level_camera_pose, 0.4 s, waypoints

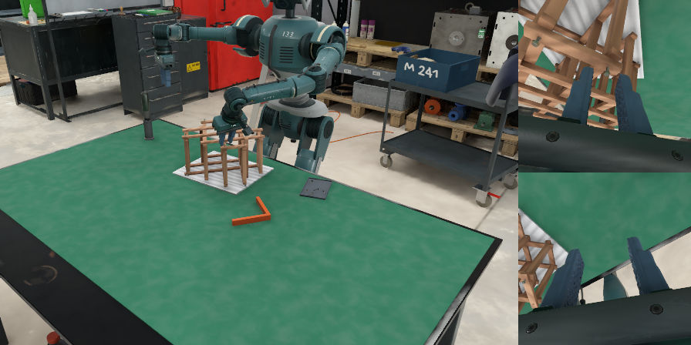R -394 520 1908, -1 100 0, -49 0 87, 46. L -115 620 1506, -19 88 44, -86 7 -50, 24. Base. Camera 821, 0 44 90, 100 -1 0
R401630727499600500451500587046 L471655627481588544414507450024 B500500500

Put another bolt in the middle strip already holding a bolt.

L502648626505599515408511463024
